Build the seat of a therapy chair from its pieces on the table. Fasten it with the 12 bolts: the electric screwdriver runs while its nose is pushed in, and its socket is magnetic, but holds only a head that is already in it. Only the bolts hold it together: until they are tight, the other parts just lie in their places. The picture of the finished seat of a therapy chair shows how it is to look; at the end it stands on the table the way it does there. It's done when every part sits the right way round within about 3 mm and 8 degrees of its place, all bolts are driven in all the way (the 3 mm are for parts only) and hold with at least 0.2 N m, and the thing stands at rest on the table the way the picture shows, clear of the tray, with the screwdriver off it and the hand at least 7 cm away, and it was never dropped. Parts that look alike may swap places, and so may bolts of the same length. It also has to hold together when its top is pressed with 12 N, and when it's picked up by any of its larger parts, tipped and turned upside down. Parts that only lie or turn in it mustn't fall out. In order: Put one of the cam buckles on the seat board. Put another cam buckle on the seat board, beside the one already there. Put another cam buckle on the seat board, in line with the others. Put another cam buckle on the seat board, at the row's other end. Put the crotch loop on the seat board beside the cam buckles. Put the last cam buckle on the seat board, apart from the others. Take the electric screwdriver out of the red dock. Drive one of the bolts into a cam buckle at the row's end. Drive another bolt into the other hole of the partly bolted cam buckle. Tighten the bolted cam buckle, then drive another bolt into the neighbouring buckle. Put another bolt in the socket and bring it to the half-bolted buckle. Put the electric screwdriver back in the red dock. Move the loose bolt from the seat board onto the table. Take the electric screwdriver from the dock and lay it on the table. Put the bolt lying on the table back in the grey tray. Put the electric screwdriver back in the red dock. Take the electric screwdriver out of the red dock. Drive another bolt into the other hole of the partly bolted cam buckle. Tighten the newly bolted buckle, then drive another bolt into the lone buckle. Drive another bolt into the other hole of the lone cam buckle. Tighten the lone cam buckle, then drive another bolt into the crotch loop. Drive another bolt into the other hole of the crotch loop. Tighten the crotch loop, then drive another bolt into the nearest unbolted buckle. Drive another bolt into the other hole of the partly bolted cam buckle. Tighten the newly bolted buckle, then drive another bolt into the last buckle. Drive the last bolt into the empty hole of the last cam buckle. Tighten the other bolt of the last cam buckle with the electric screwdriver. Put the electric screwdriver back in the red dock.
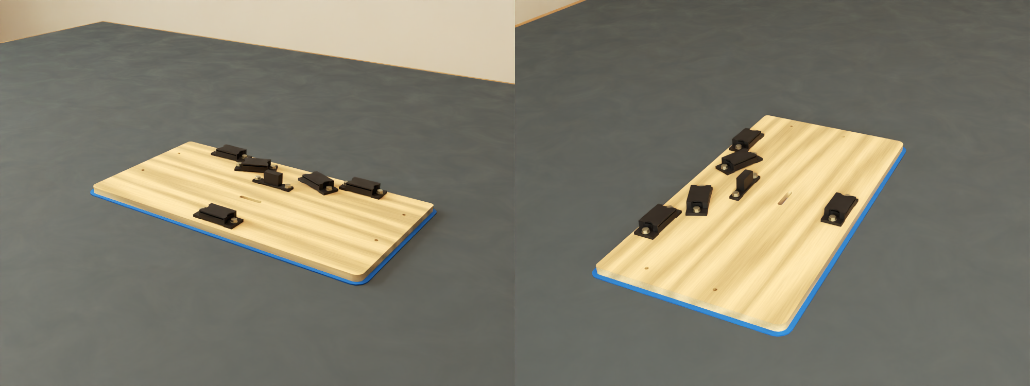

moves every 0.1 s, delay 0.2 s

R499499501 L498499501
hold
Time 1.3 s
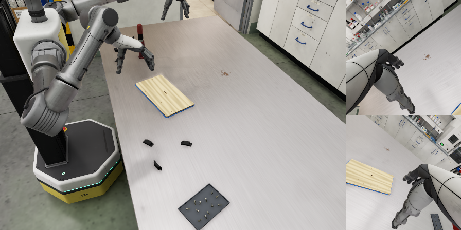C542 R463630460499600501596501530104t509490633i525612635m507613635r489613631e408623385 L503623565500600500405500469104t509510633i525388635m507387635r489387631e431610624

hold
R498499500
L499499500
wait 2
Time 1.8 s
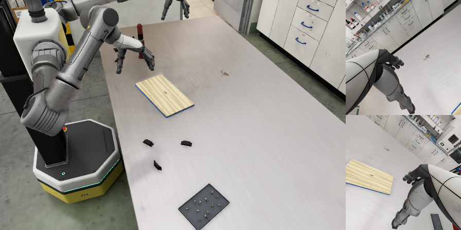C542 R463630460499600501596501530104t509490633i525612635m507613635r489613631e408623385 L503623565500600500405500469104t509510633i525388635m507387635r489387631e431610624

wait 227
R499498501 L498498501
R499493501 L498493501
R498485501e500486500 L499485501e501487499
R498477500 L499478501e501478499
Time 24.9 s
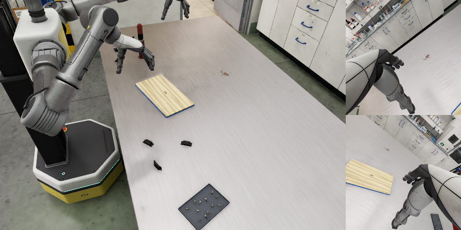C542 R463629460499600501596501530104t509490633i525612635m507613635r489613631e408622386 L503622565500600500405500469104t509510633i525388635m507387635r489387631e431609624

R498472500e500472499 L498472501e501473500
R498471501e500471499 L498471500e502472500
R499472501e501471499 L499472500e502472500
R499475501e501474499 L499475501e503476500
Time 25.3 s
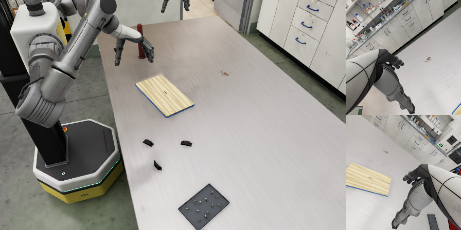C542 R463618460499600501596501530104t509490633i525612635m507613635r489613631e408611386 L503610565500600500405500470104t509510633i525388635m507387635r489387631e431598624

R499480501 L498480501e503482500
R498488501 L498488501
hold
hold
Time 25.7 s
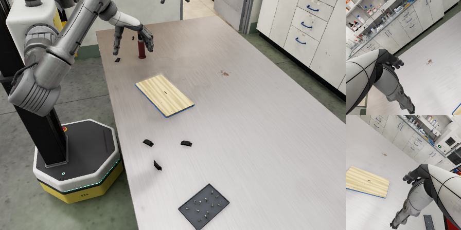C542 R463610460499600501596501530104t509490633i525612635m507613635r489613631e408603386 L503602565500600500405500469104t509510633i525388635m507387635r489387631e431589624

hold
hold
hold
hold
hold
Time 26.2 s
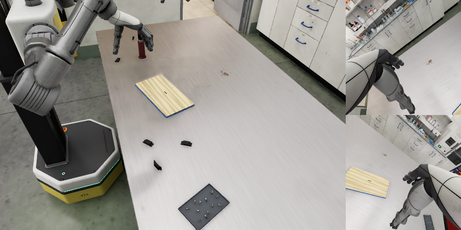C542 R463610460499600501596501530104t509490633i525612635m507613635r489613631e408603386 L503602565500600500405500469104t509510633i525388635m507387635r489387631e431590624

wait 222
B497496500
B490486500
R498499498 B482475500
B476465500
B470458500
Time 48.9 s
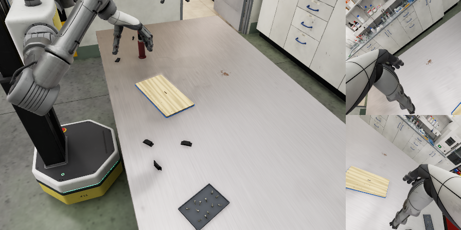C542 R462610457499600500596501530104t509490633i525612635m507613635r489613631e406603379 L502603562499600499405499469104t509510633i525388635m507387635r489387631e429589617

B466453500
B465450500
B466451500
B468455500
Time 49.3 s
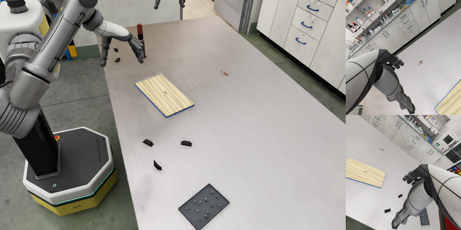C542 R455610433499600501596501530104t509490633i525612635m507613635r489613631e398603356 L494602538500600500405500470104t509510633i525388635m507387635r489387631e421589593

B473461500
B478469500
B486480500
B494491500
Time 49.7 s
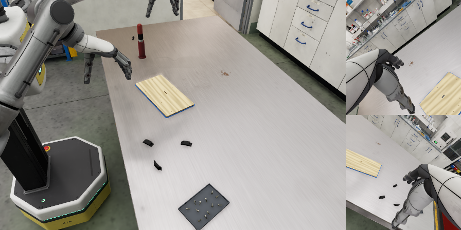C542 R448610411499600501596501530104t509490633i525612635m507613635r489613631e392602336 L487602517500600500405500469104t509510633i525388635m507387635r489387631e415590574

hold
hold
hold
hold
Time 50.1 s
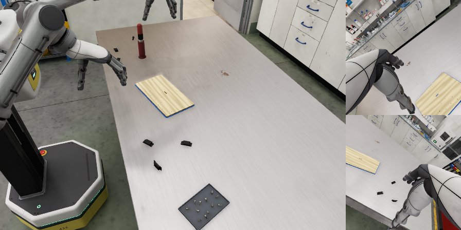C542 R447610408499600501595501530104t509490633i525612635m507613635r489613631e391602333 L487602514500600500405499469104t509510633i525388635m507387635r489387631e414590571

hold
hold
hold
hold
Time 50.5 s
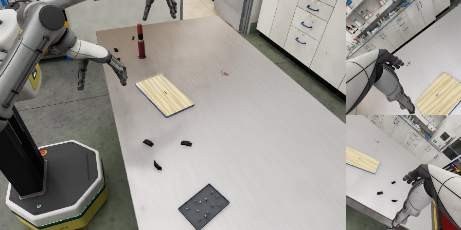C542 R447610407499600501596501530104t509490633i525612635m507613635r489613631e391603333 L486602512500600500405500469104t509510633i525388635m507387635r489387631e414589571

hold
hold
hold
hold
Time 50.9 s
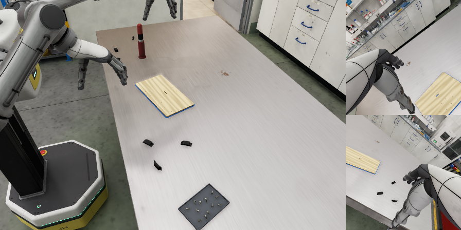C542 R447610407499600501595501530104t509490633i525612635m507613635r489613631e391603333 L486602513500600500405500469104t509510633i525388635m507387635r489387631e414589571

hold
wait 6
Ri499500500m500496500
Ri497500500m499475496r499483501
Ri494500500m499446477r499454491
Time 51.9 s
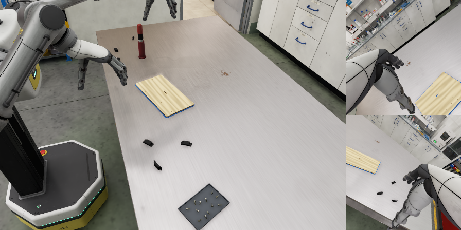C542 R447610407499600501596501530104t509490633i525612635m507612635r489613631e391603333 L486602513500600500405500469104t509510633i525388635m507387635r489387631e414589571

Ri493500499m500443458r500434460
Rm501464454r501450443
Rm501486471r502478451
hold
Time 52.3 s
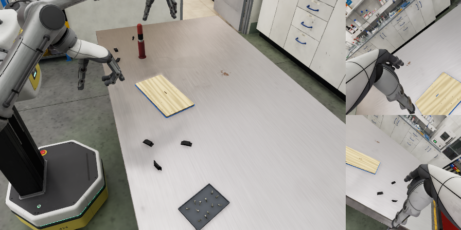C542 R447610407499600501596501530075t509490633i517612634m506550596r488546595e391603333 L486602513500600500405500469104t509510633i525388635m507387635r489387631e414589571

Rm500499494
Rm500500495
hold
hold
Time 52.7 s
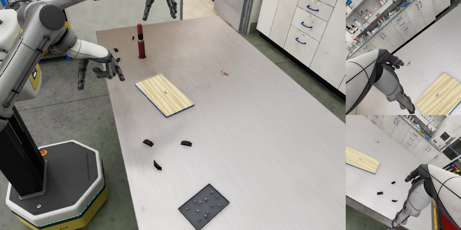C542 R447610407499600501596501530074t509490633i517612634m506547581r490543572e391603333 L486602513500600500405500469104t509510633i525388635m507387635r489387631e414589571

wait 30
R498502504502501502500
R495507510505502506500
R492513517509505511500
R489520525514509518500
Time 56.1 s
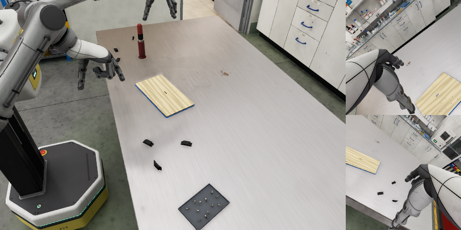C542 R446611409496600503596503529074t509490633i517612634m506547580r490543572e391602333 L486602513500600500405500469104t509510633i525388635m507387635r489387631e414589571

R486524531518513525500
R483526534521518531500
R482526536523525537500e502498501
R484523535523532543500
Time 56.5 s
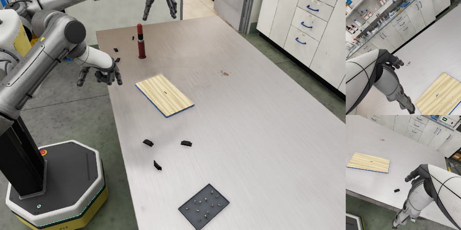C542 R440620421469591527595527517074t509490633i517612634m506547580r490543571e391599334 L486602513500600500405500469104t509510633i525388635m507387635r489387631e414589571

R489521532521539549500
R497521527517544553500e501495501
R506523520513548556500
R515527511509551557500
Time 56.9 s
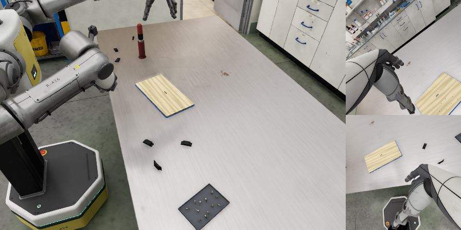C542 R434628438448544573558581492074t509490633i517612634m506547580r490543571e392596335 L486602513500600500405500469104t509510633i525388635m507387635r489387631e414589571

R520532502505551556500e499496501
R521537493502549553500
R520540486499545548500e499495501
R517540481498540543500
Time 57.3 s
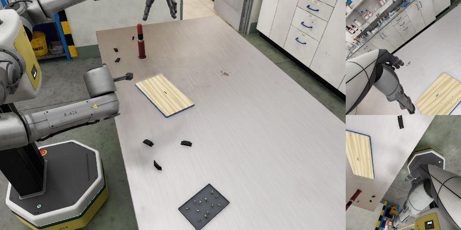C542 R444639443496508600469595492074t509490633i517612634m506547580r490543571e392594335 L486602513500600500405500469104t509510633i525388635m507387635r489387631e414590571

R512536480497534536500
R506529482497526527500e500494501
R502518487498517517500
R500508493498509508500
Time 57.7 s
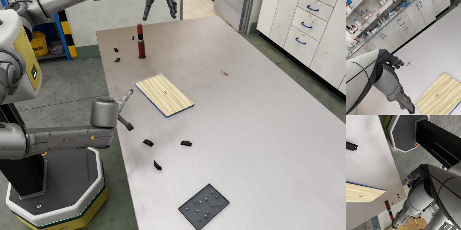C542 R454657435542523588423560522074t509490633i517612634m506547580r490543571e392592336 L486602513500600500405500469104t509510633i525388635m507387635r489387631e414589571

hold
hold
hold
hold
